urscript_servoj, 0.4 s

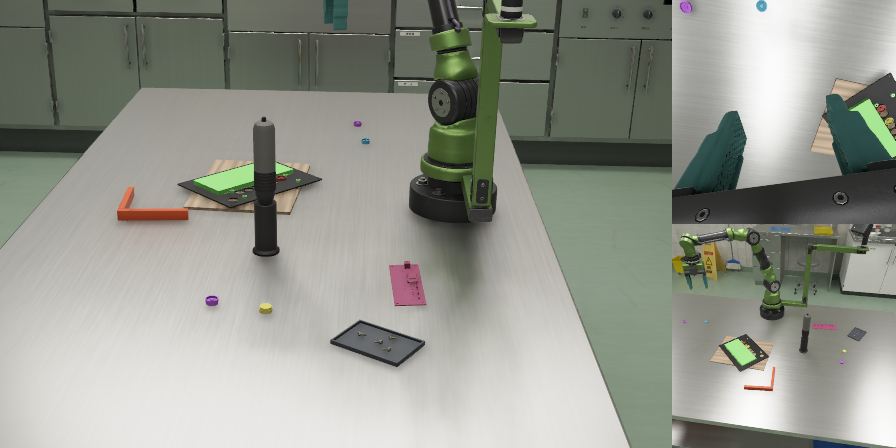R joints 53 16 -2 78 -32 104 -106, 249 -346 294, 0 0 -100, -32 95 0, 67. Camera 156 1829 712, 4 -92 -38, -100 -4 1
servoj([0.9228, 0.2853, -0.0318, 1.3554, -0.5594, 1.8135, -1.8515])
rq_move(73)

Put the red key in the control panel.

servoj([0.9341, 0.3224, -0.1306, 1.6025, -0.3721, 1.4502, -2.2692])
rq_move(143)
